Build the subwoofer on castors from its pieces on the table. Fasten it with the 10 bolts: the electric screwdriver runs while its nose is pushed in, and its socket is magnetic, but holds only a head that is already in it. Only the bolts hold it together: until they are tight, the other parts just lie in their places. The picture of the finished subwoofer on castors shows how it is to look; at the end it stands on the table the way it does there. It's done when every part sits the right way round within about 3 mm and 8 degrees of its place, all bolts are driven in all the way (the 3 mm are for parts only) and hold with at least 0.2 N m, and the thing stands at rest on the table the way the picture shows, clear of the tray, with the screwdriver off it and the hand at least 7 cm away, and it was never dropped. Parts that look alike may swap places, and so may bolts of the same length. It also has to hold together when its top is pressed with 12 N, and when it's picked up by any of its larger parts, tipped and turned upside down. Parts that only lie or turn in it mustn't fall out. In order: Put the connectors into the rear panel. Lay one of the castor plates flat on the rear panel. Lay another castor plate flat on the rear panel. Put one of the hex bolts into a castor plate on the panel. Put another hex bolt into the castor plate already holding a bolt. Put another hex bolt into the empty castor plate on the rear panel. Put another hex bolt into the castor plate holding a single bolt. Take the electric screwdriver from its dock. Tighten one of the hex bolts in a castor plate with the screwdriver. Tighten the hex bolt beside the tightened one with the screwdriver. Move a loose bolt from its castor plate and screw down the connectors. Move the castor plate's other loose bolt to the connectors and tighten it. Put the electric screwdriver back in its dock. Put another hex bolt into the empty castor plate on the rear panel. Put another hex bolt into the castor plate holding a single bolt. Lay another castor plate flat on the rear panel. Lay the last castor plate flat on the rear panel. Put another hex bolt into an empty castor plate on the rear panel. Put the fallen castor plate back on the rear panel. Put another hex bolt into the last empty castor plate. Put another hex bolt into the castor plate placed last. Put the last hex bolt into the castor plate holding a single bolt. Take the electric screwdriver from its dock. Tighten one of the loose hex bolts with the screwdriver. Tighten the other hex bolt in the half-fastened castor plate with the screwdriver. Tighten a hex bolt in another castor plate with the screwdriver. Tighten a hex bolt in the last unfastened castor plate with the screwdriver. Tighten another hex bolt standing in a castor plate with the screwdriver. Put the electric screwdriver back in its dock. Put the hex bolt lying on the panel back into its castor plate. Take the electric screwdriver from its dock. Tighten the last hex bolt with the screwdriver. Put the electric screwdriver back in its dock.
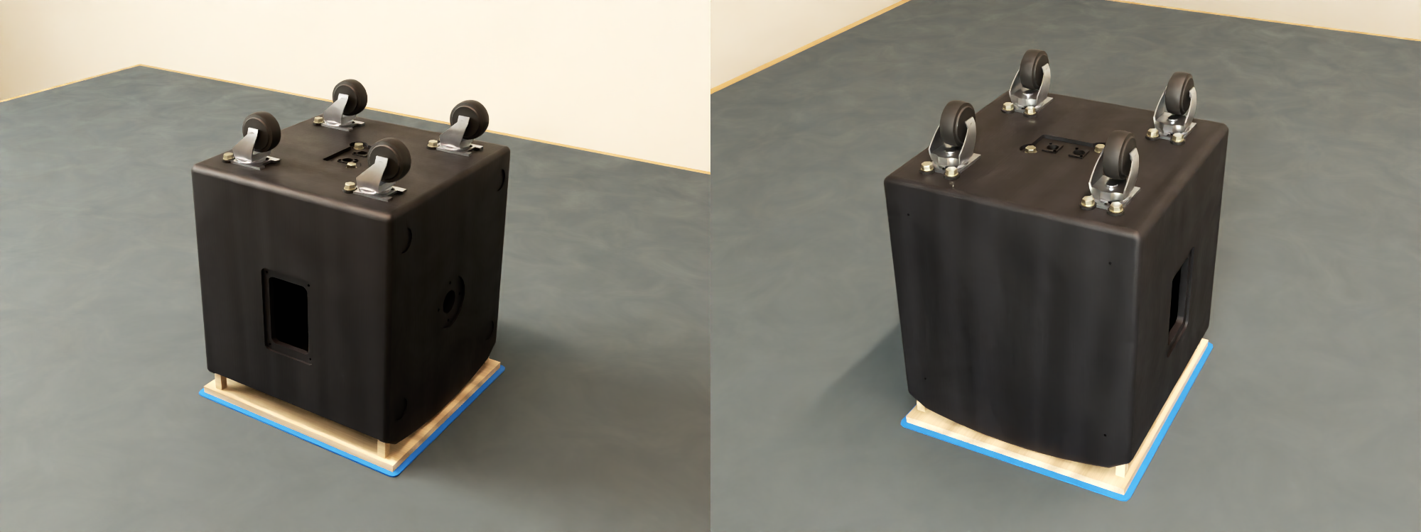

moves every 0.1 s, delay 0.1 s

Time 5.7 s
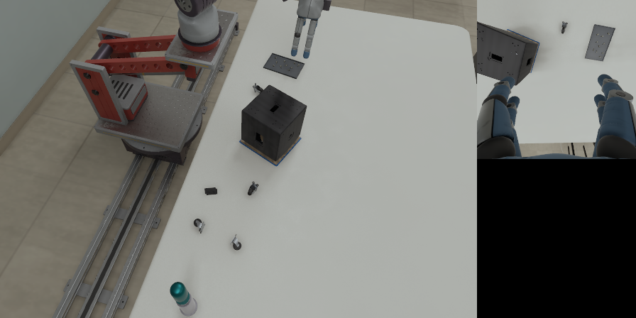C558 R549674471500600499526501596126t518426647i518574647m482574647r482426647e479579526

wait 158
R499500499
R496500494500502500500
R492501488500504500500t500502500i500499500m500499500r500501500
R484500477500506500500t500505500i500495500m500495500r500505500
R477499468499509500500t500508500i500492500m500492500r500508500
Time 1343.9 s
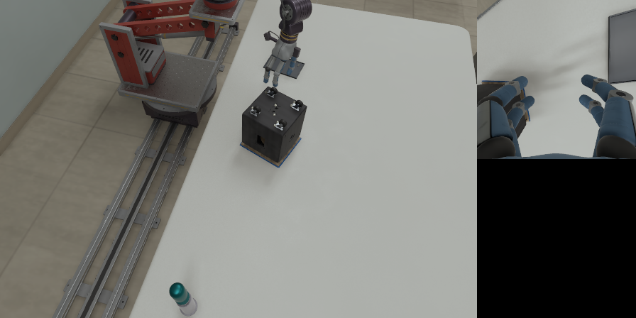C558 R535727486487598488553517583081t519448647i518545646m482544645r482456645e509600553

R511509528501467505500t500508498i500489487m500490487r500510487
R512510527501467505500t500509494i500490489m500490490r500510490
R513510526501467506500t500509491i500490494m500490495r500510495
R512510526502466506500t500509487i500490497m500489498r500510498
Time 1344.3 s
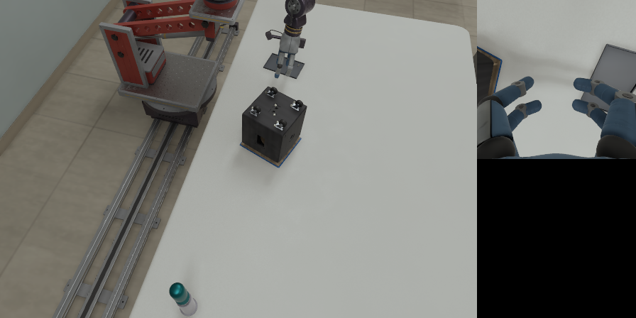C558 R540731498487598483506518598056t519459643i518531632m482531631r482470631e512598558

R511511526502466505500t500510489i500490499m500490499r500510499
R513510526502466504500t500509493i500489499m500489499r500511499
R516511525502466505500t500508498i500489500m500489500r500511500
R516510524502468505500t500506500i500495500m500495500r500505500
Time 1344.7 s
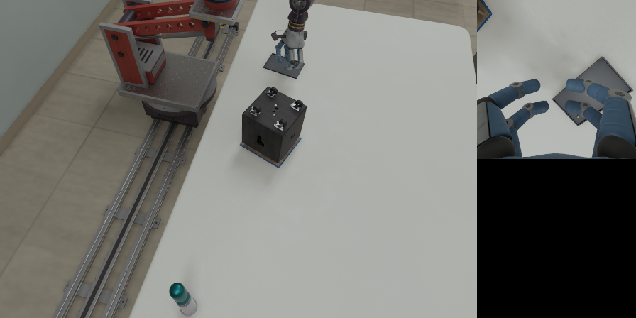C558 R545735508489597479457515589032t519471631i518519630m482519630r482482630e516597563

R513511523502470504500t500505500i500495500m500495500r500505500
R511512521502473503500t500506500i500496500m500497500
R509515519502477503500t500509500
R507516515502484502500t500507500
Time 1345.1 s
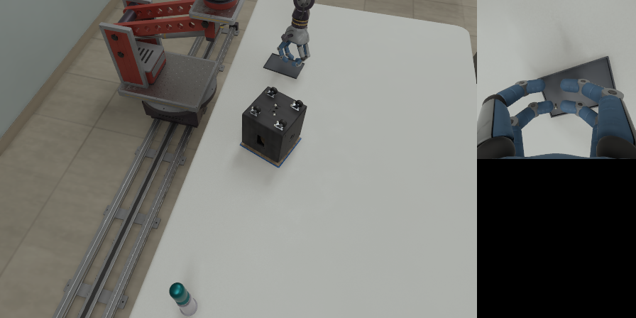C558 R551740517492597477424509564019t519478631i518513631m482512630r482487630e521597566

R505515509501491501500t500506500
R502512504500496500500t500505500
R501509502t500502499i500497499m500497499r500503499
R500505500t500504497i500492496m500492496r500508496
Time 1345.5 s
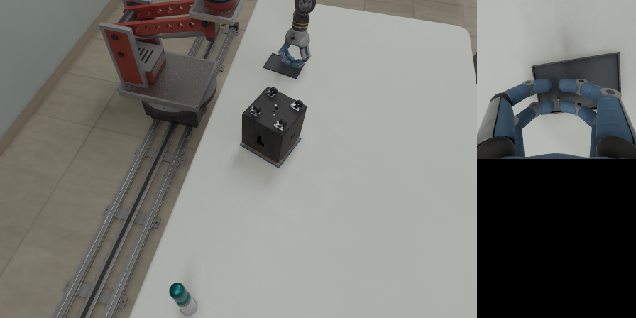C558 R552746521493597477416507554009t519486631i518511631m482512631r482488630e525600565

R500502500t500501500i500501500m500501500r500499500
Rt500501501m500502501r500498501
Rm500504502
Ri500502501
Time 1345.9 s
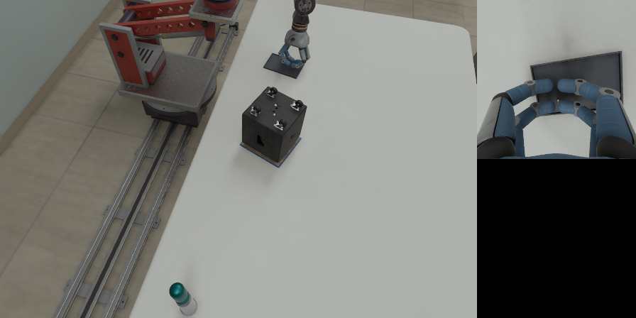C558 R553746521494597477416507554007t519488631i518510630m482510630r482489630e526601565

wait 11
R500501500
R499503500
R499505500
R499505499
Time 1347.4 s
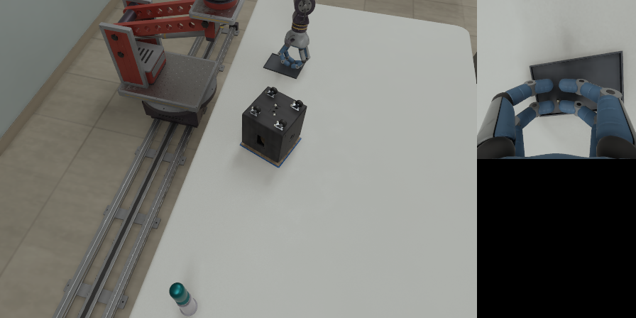C558 R552747521494597477416507554008t519488631i518512630m482511630r482489630e526601564

R499505499501500500500
R499504500
R500503500
R500502500
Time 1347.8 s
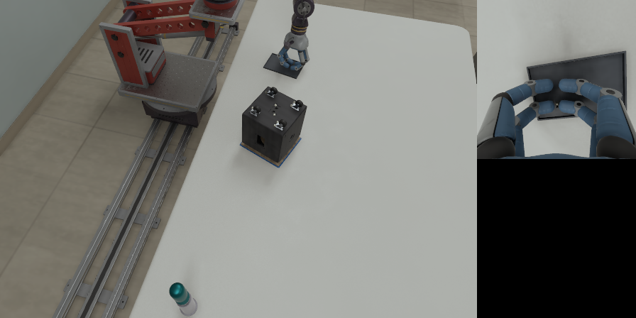C558 R552749521494597478416507554008t519488631i518512630m482511630r482489630e526603563

hold
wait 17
R500501501
hold
R500501501501500500500
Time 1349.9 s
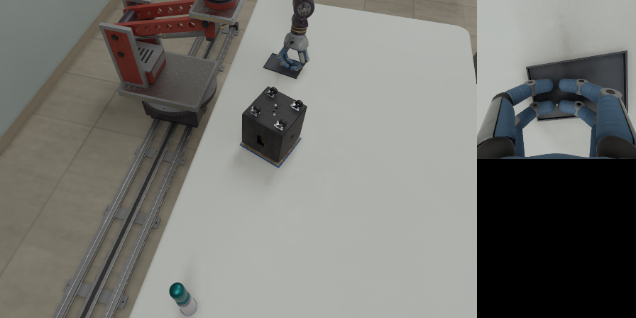C558 R552750521494597478416507554008t519488631i518512630m482511630r482489630e527603563

hold
hold
hold
hold
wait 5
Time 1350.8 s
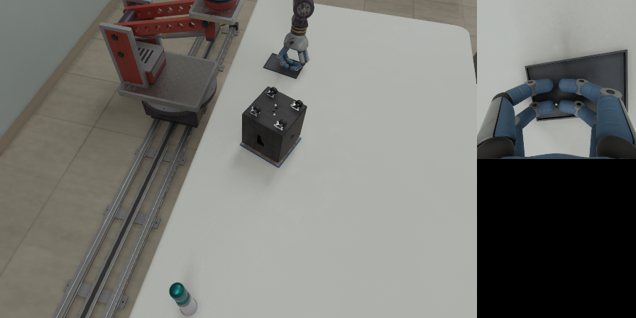C558 R552750521494597479416506554008t519488631i518512630m482511631r482489630e527603563

hold
hold
Rm500501501
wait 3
R500500500500501500500
R499500500500502500500
R499500500501502500500
hold
Rm500501500
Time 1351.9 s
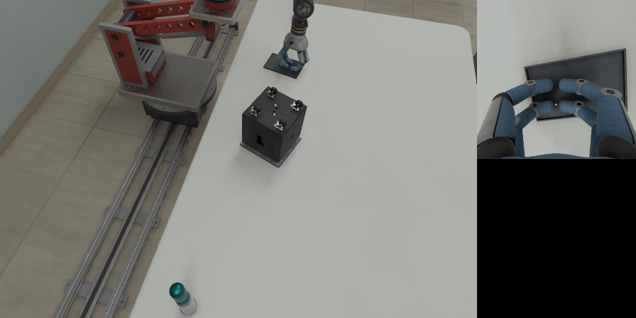C558 R552750521493598479417506556008t519488631i518512630m482511631r482489630e527603562

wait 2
Rm500499500
Rm500499500
hold
Rt500501500m500499500
Rt500505500i500496500m500496500r500504501
Ri500495500m500495500
Rt500505500i500495500m500495500r500505500
Rt500504500i500495500m500500499r500500499
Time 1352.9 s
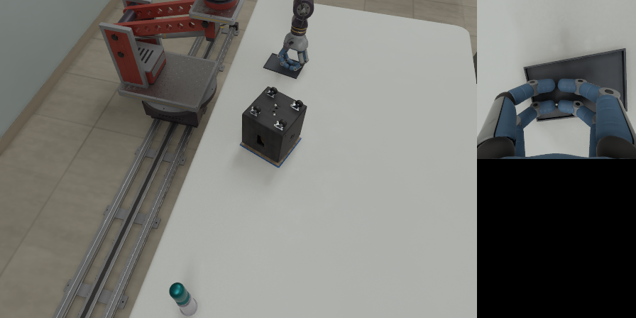C558 R552750521493598480418506556001t519492631i518509631m482509631r482491631e527603562

Rt500500499i500499499m500497498r500503498
hold
hold
hold
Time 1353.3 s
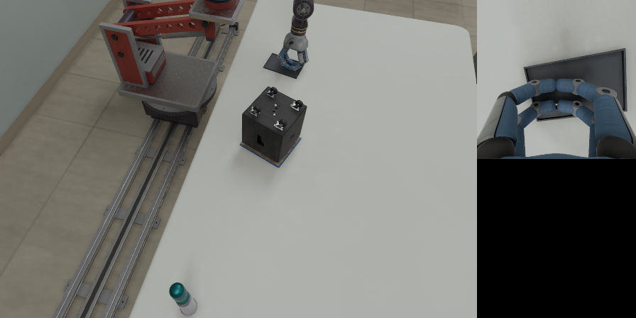C558 R552750521493598480418506556000t519493630i518507630m482508631r482491631e527603562

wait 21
Ri500499499r500504498
R500498500t500502498i500497498m500495497r500505497
R500494500r500506497
R499488499499502499500t500502499
R498483499499505499500
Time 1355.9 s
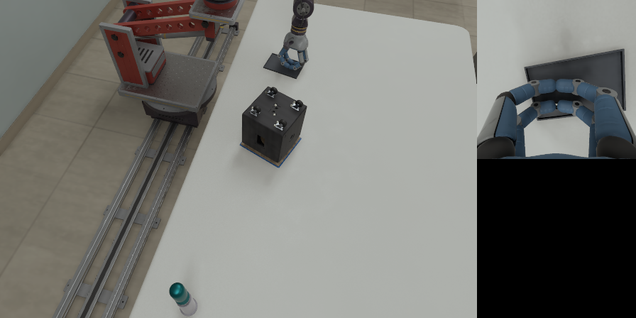C558 R552749521493598480417506556000t519493629i518506629m482508631r482491631e526602563

R496482499499511498500
R495484500499517496500
R495488499499523495500
R495491498499526495500
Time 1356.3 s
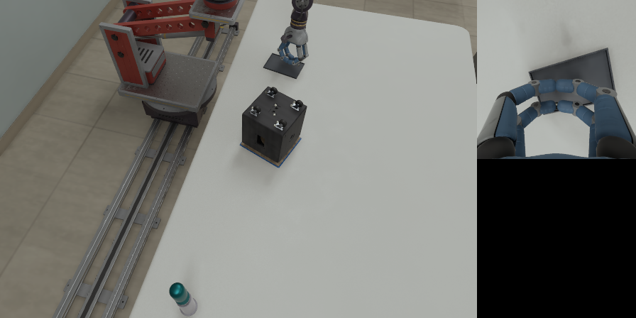C558 R550742521494598479427510568000t519493630i518506629m482509631r482491631e522598566

R495492498499529494500
R495491499498531494500
R495491500498532493500
R496492501498532493500
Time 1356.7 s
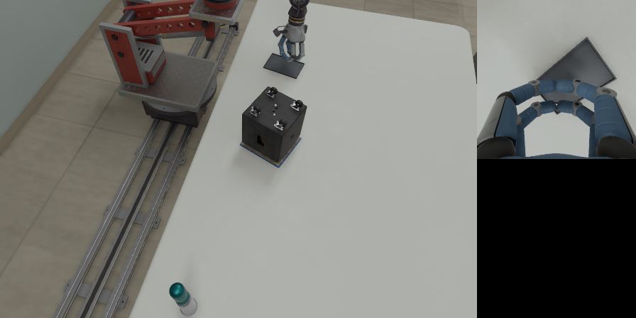C558 R548738520494598480461516591000t519493630i518506629m482509631r482491631e518595568

R497491500498532493500
R498492500498531494500
R498492499498531494500
R499493500498531493500
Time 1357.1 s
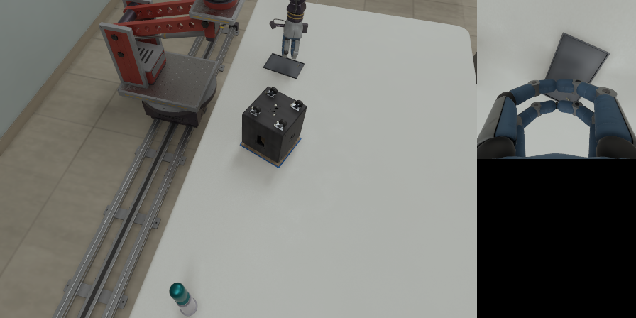C558 R547734520494598480508521598000t519493630i518506629m482509631r482491631e516593570

R500492499498531493500
R500492500498531493500
R501492499499531493500
R502492499499531492500
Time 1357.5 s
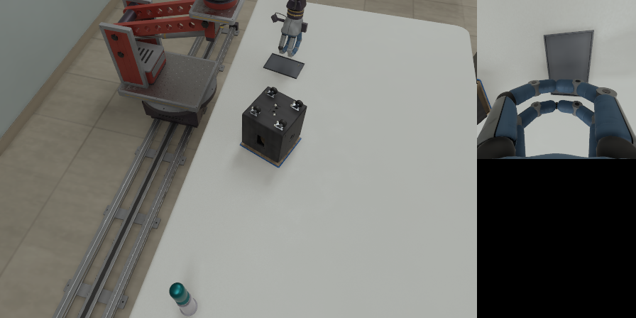C558 R547731520495598479551520583000t519493630i518506629m482509631r482491631e513591572

R503493498498530492500
R502493499498528493500
R503493498499528493500
R503491497499530492500
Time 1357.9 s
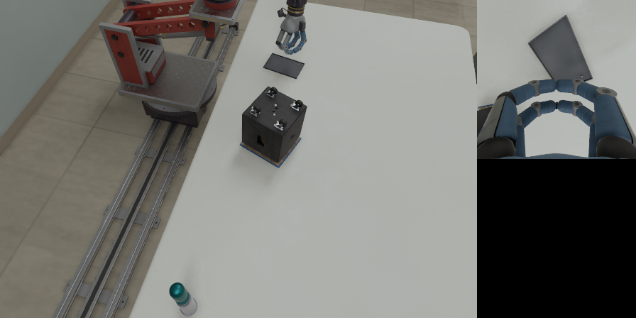C558 R547728520497598479583514553000t519493630i518506629m482509631r482491631e512590573

R503491496499531492500
R504491495498531492500
R504491494498531492500
R504491494499531491500
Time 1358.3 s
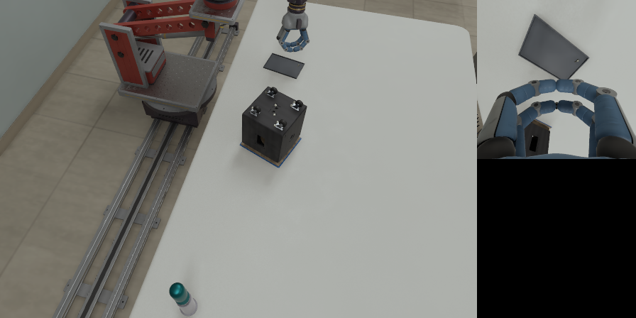C558 R549724518499598478599504512000t519493630i518506629m482509631r482491631e510589575

R504491493499531491500
R504491491499531491500
R504490490499532490500
R504490489500532490500
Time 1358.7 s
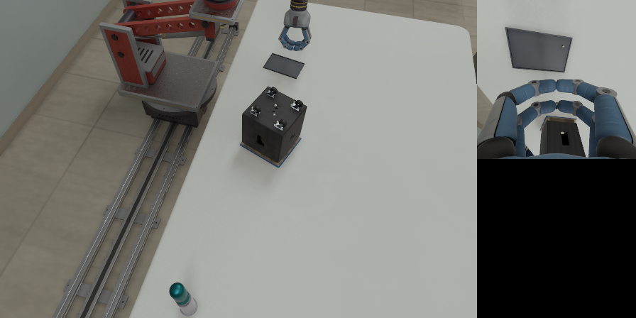C558 R551720515501597477594491467000t519493630i518506629m482509631r482491631e509588576

R503491487500532490500
R501493485500532490500
R500494484500532491500
R500495484500530492500
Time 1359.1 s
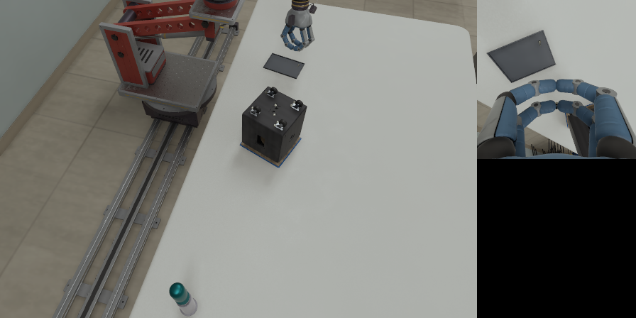C558 R552717510504597475567479429000t519493630i518506629m482509631r482491631e507588575

R499496483500531491500
R498496483500532490500
R498495483501533490500
R497494483501534490500
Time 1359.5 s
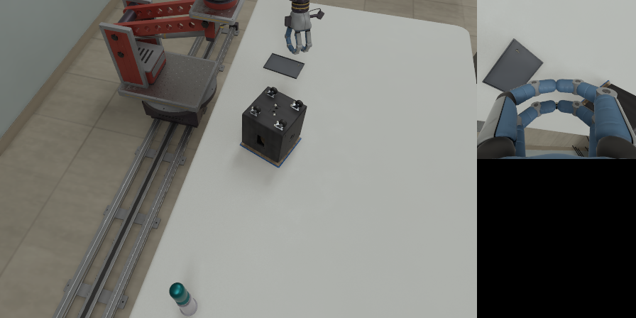C558 R552715503506596474525473407000t519493630i518506629m482509631r482491631e507588573

R495494482501534490500
R494493482501534490500
R492494482501534490500
R492495483501534489500
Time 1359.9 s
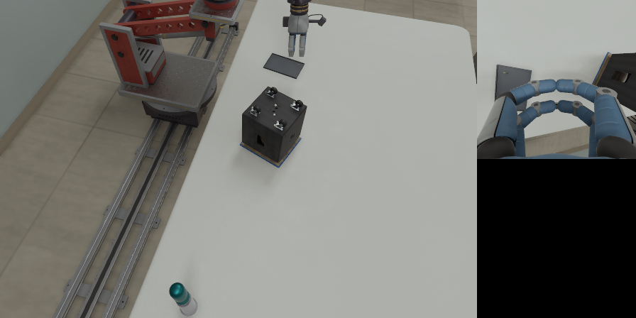C558 R550712495506596473475475407000t519493630i518506629m482509631r482491631e505589570

R491496483501533489500
R489495482501533490500
R489495482501534490500
R489495484502534490500
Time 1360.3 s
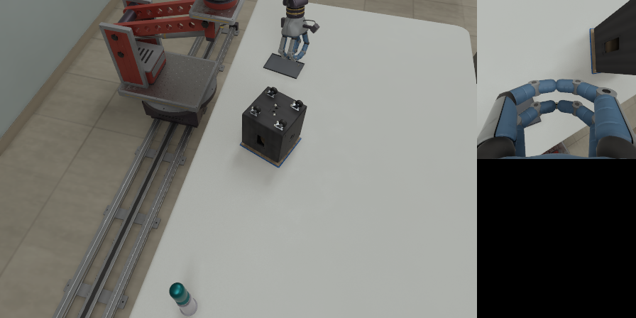C558 R546710488508595471431484430000t519493630i518506629m482509631r482491631e503590568

R489495485501529490500
R490495485499523490500
R490494485495516490500
R489493484492511491500
